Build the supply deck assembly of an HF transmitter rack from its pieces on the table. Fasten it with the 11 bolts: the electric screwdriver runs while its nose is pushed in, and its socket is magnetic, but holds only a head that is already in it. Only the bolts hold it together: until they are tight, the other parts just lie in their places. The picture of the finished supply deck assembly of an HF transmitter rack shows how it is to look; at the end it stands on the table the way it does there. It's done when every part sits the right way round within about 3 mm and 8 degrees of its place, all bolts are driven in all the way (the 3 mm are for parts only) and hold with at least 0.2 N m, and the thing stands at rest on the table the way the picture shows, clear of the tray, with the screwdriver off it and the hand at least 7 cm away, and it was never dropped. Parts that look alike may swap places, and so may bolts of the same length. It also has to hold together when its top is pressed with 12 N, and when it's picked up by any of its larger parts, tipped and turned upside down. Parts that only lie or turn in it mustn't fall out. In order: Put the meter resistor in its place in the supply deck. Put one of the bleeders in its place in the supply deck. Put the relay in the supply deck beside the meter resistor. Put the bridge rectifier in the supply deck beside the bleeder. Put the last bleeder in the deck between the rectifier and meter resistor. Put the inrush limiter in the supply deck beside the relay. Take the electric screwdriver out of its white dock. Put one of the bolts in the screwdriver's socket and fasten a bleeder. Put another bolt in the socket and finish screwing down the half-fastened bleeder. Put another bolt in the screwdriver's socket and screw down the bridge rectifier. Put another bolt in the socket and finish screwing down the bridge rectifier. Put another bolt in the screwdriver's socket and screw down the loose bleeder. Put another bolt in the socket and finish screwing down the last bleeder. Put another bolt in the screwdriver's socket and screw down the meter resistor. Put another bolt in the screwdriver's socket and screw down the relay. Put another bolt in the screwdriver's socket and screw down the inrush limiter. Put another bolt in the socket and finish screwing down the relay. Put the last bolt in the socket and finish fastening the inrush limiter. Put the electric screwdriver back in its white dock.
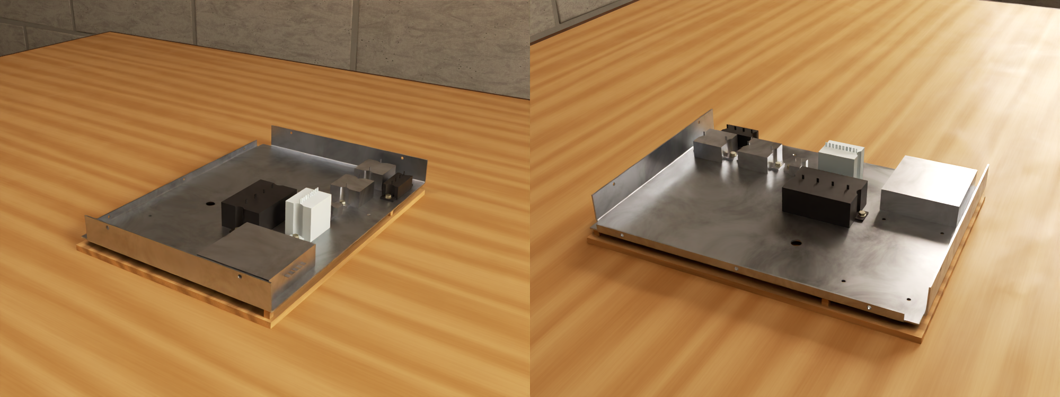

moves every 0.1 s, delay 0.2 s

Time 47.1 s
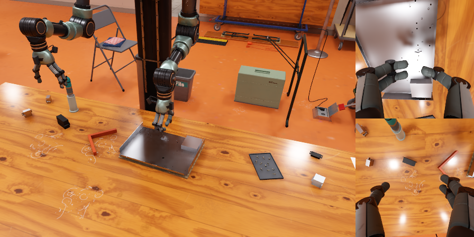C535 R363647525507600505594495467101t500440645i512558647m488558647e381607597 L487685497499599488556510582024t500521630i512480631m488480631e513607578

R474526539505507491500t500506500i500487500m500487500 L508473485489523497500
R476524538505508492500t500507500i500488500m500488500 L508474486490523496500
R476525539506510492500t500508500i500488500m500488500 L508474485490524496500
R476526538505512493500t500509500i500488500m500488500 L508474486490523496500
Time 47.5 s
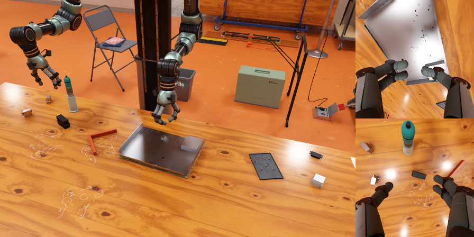C535 R352658542521597511589486457079t500447645i512543646m488543646e363600611 L490674491497596474580518557024t500521630i512480631m488480631e518606581

R474526539505514494500t500509500i500495500m500495500 L508474486489523495500
R475525540505515495500t500509500i500495500m500495500 L508474487489523494500
R475525540504517496500t500511500i500496500m500496500 L508475487489522494500
R476526539504518497500t500504500i500499500m500499500 L508475487490522494500
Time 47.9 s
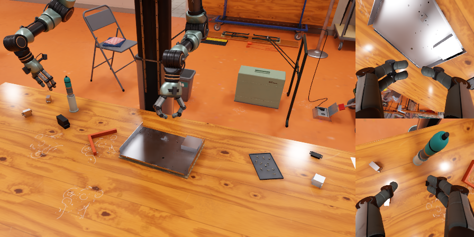C535 R342669558533594514577482439059t500458646i512534647m488534647e354592620 L493663484493592461596517523024t500521630i512480631m488480631e525605582

R475526540504519499500t500507499i500493499m500493499 L509475486490522493500
R476525539504520501500t500515497i500486497m500486497 L509477487490522493500
R477524538504520502500t500523494i500481495m500481495 L508479488491520494500
R480521533503518502500t500517495i500489497m500489497 L506482491492517495500
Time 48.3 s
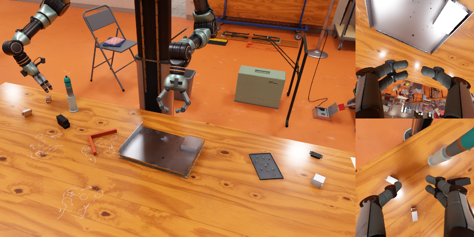C535 R332679573538592510560484421046t500465645i512529646m488529646e350588624 L495654479488587452599510493024t500521630i512480631m488480631e533603580

R486520525502513502500t500492503i500511503m500511503 L505485492493513495500
R493516514501507502500i500515504m500515504 L504490495495509497500
R498509505500503501500 L502495497
hold
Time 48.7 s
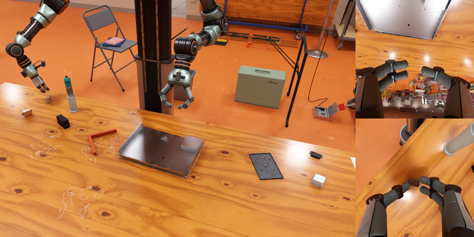C535 R325690585538592505540488409035t500473645i512525646m488525646e350587625 L497646475482582446595500468024t500521630i512480631m488480631e546600576

L501499500500500500500
R501499501 L501499501
hold
hold
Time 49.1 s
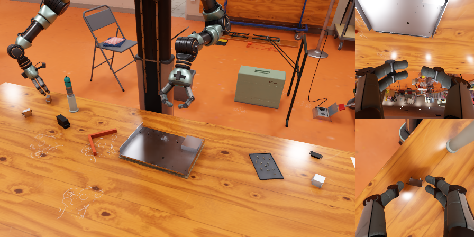C535 R324690585538593504539488409044t500469646i512530647m488530647e350588624 L497646474482582446595500467024t500521630i512480631m488480631e546599576

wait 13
R500500500
R502508499501501500500
R504518498
R507522498501501500500
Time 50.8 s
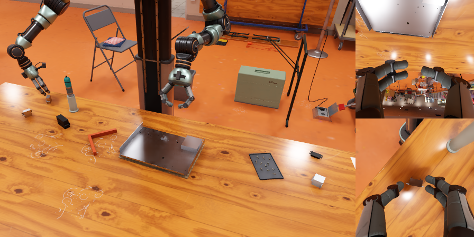C535 R324691585537593504539488409044t500469646i512530647m488530647e350589623 L497646475482582446595500467024t500521630i512480631m488480631e546599576

R507521499
R507516500
R506511501
R503505501
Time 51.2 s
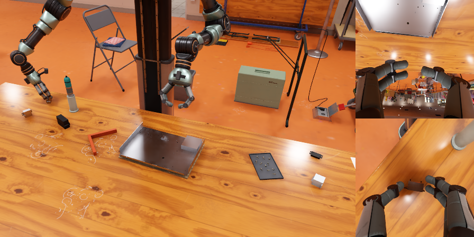C535 R326699585538592505538489408044t500469646i512530647m488530647e353593616 L497646474482582446595500467024t500521630i512480631m488480631e546599576

hold
hold
hold
hold
